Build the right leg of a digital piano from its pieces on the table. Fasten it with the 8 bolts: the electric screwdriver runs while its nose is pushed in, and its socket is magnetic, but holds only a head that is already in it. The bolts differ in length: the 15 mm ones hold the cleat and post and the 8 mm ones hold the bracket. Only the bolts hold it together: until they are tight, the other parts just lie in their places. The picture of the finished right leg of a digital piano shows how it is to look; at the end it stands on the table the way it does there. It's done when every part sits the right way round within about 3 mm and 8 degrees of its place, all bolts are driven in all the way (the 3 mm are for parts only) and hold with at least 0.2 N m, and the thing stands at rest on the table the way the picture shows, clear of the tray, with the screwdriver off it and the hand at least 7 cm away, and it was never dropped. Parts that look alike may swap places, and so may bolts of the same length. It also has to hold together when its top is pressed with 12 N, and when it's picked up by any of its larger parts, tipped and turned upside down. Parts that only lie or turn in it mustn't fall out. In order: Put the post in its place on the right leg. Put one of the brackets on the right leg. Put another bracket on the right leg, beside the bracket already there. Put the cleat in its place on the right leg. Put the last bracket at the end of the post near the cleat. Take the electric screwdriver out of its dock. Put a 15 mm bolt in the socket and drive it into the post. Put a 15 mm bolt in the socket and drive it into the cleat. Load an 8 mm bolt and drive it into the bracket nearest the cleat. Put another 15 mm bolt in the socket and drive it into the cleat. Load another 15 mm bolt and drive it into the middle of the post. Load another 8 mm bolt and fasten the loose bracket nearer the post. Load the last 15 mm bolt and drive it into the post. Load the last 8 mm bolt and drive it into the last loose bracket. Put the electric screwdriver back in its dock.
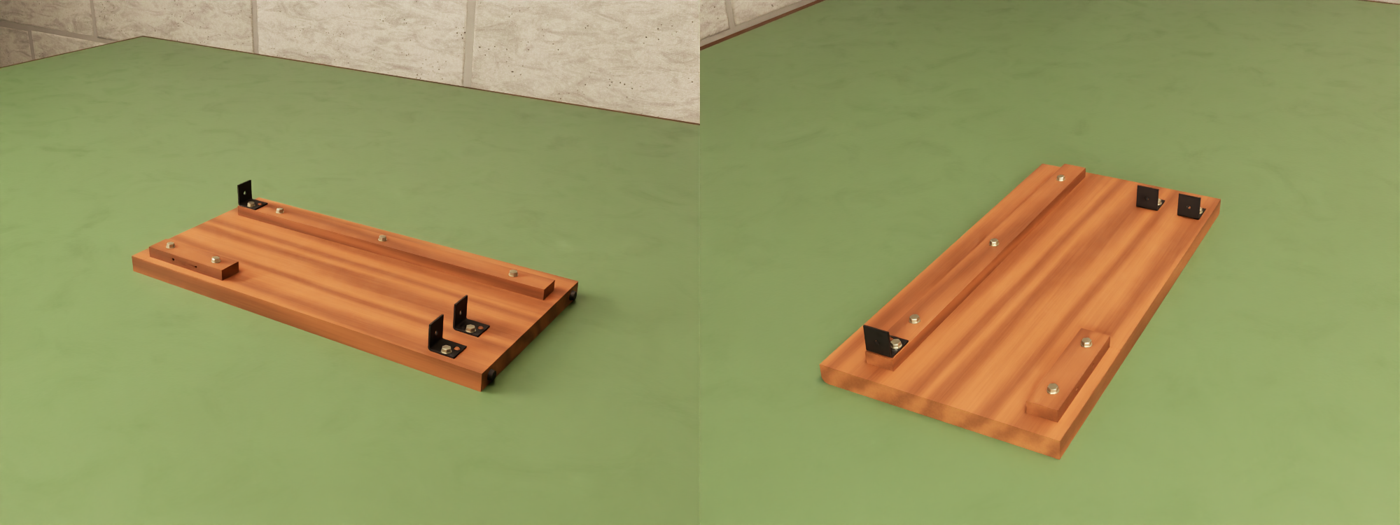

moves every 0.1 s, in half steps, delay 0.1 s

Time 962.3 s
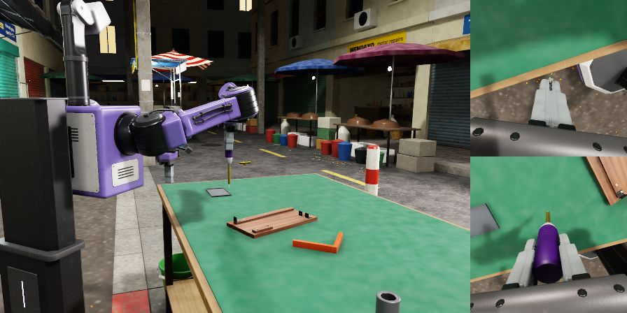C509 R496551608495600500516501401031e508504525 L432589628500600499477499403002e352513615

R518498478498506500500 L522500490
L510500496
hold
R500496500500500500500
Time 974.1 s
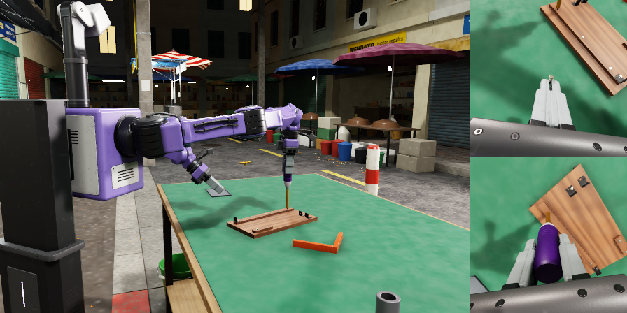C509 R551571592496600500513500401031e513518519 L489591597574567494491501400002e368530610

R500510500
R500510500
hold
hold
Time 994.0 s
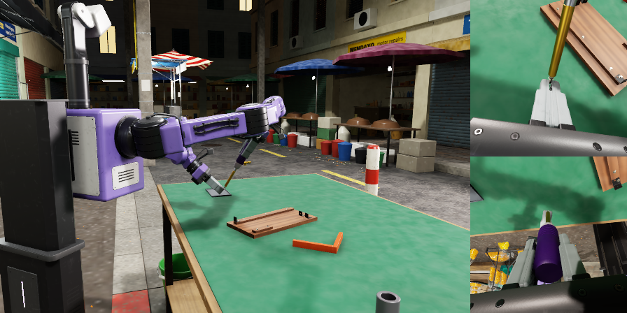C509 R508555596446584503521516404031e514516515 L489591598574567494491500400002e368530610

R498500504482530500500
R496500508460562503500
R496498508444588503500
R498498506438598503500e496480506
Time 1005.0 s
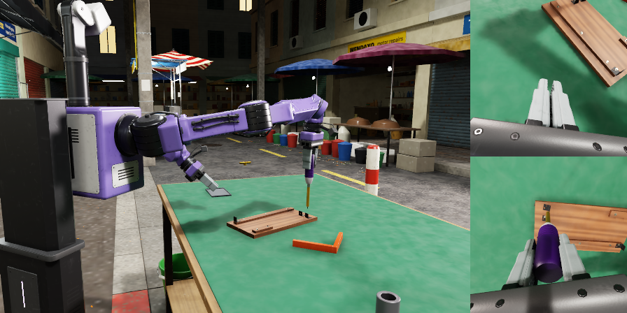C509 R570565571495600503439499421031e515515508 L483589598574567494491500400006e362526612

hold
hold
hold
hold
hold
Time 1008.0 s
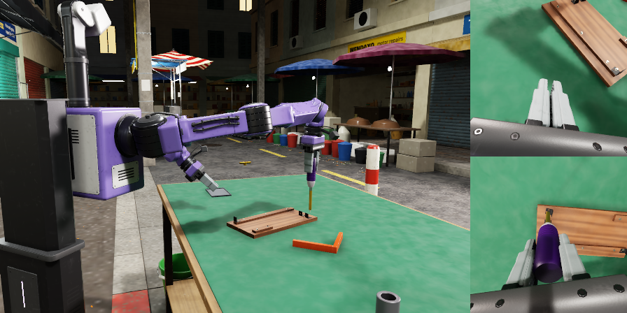C509 R570566571496600503439500421031e516516507 L482589598574567494491500400006e362527612

R500498500
R498510498
R498524498
R496530496
R498524498
R498514498
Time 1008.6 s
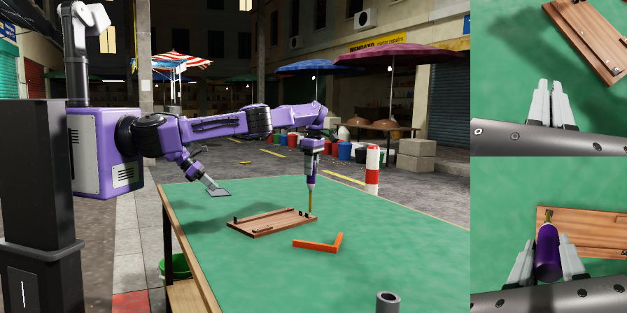C509 R570569571496600503439500421031e516517507 L482588598574567494491500400006e362527612

R500506500
R498502500
R498500502
R496500500
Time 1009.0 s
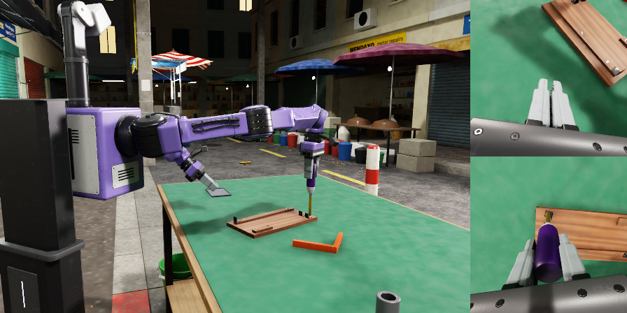C509 R570572571496600503439500421031e516517506 L482588598574567494491500400006e362527612

hold
R498498496
R502496496
R504496498
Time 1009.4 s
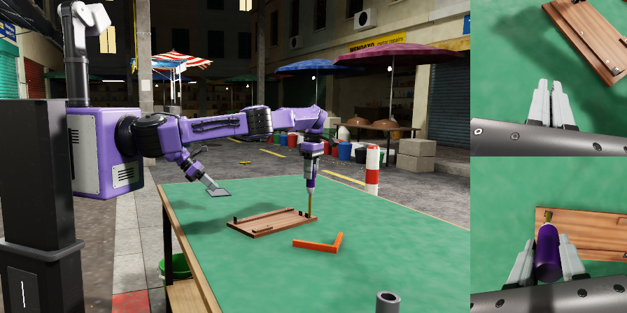C509 R570572571496600503439500421031e516517506 L482589598574567494491500400006e362527612

R504496502
R500498504
R496498502
R494498498
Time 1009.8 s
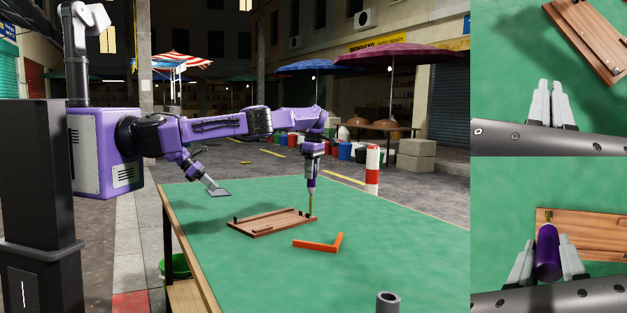C509 R570572571496600503439500421031e516517507 L482589598574567494491500400006e362527612

R496498494
R500498494
R504498496
R504498500
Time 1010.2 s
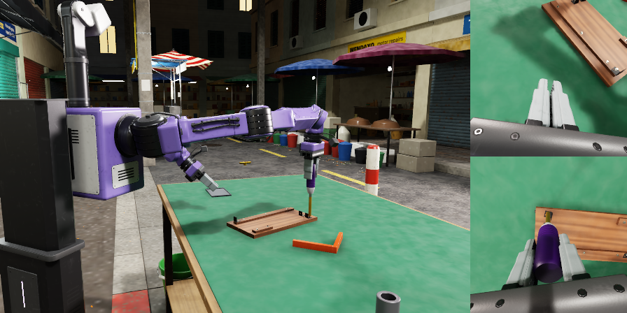C509 R570572571496600503439500421031e516517506 L482588598574567494491500400006e362527612

R502498504
hold
R496496502
R496498500
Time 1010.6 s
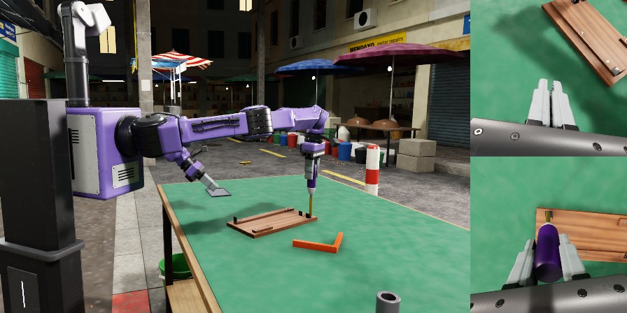C509 R571572571496600503439500421031e516517507 L482589598574567494491500400006e362527612

R498498498
R502500498
R502500500
hold
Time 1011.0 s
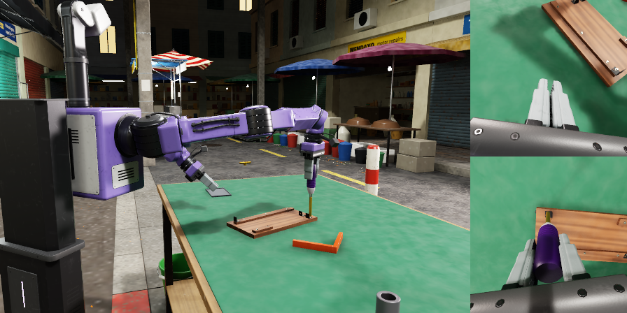C509 R570572571496600503439500421031e516517507 L482588598574567494491500400006e362527612

hold
hold
hold
hold
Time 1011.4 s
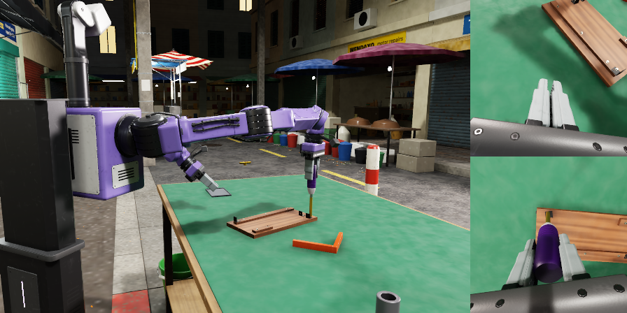C509 R571573571496600503439500421031e516517507 L482589598574567494491500400006e362527612

hold
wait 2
R500498500
hold
R500500502
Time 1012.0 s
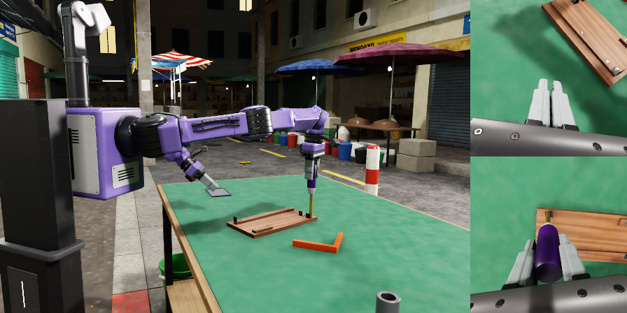C509 R571573571496600503439500421031e516517507 L482588598574567494491500400006e362527612

R496498502
R496500500
R496500498
R498500496
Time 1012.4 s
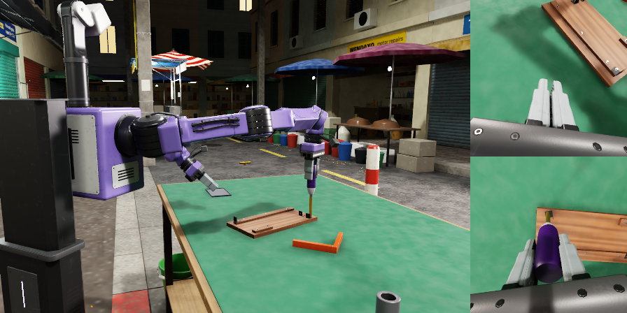C509 R570573571497600503439500421031e516517507 L482588598574567494491500400006e362527612

R500498496
R500500498
hold
R498502502
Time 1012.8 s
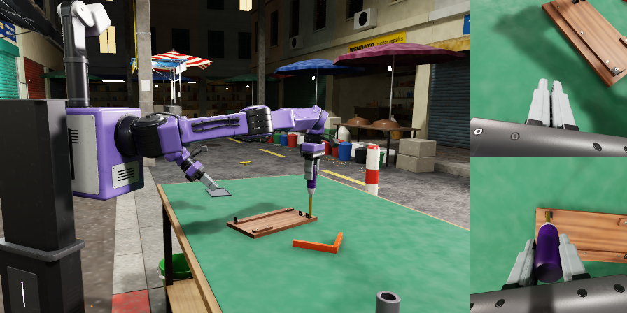C509 R570573571496600503439500421031e516517507 L482588598574567494491500400006e362527612

R496504502
R496506502
R498508500
R500508500
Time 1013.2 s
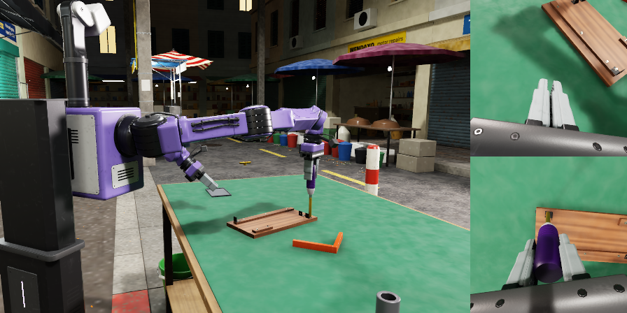C509 R570573571497600503439500421031e516517506 L482588598574567494491500400006e362527612

hold
hold
R500508502
hold
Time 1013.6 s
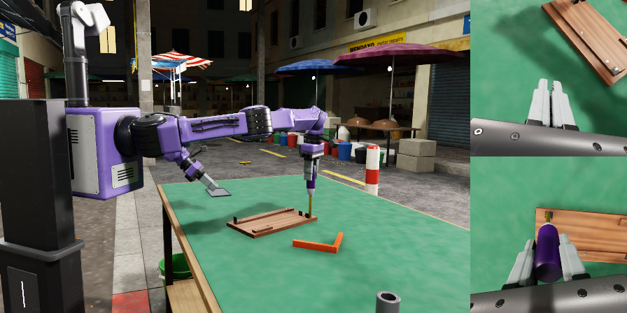C509 R570573571497600503439500421031e516518507 L482588598574567494491500400006e362527613

R502508500
hold
hold
hold
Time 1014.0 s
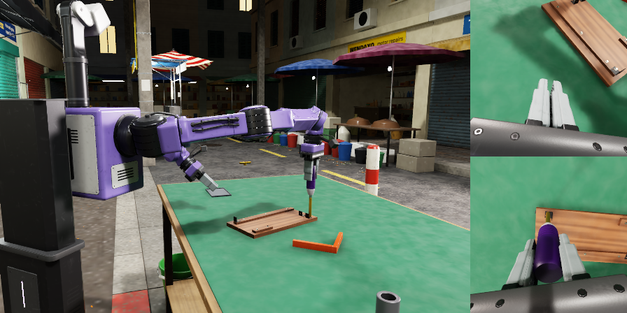C509 R570573571497600503439500421031e516518507 L482588598574567494491500400006e362527612

R500508500
hold
hold
hold
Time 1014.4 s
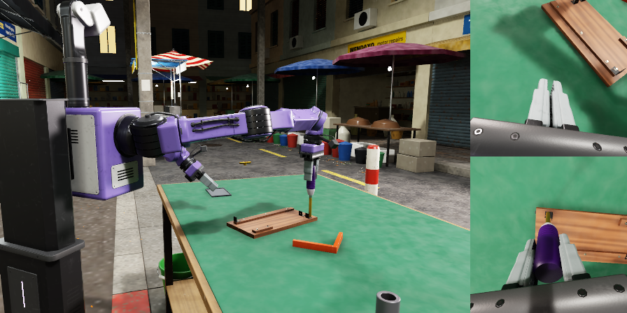C509 R570573571497600503439500421031e516518507 L482588598574567494491500400006e362527612

R500508500
hold
hold
hold
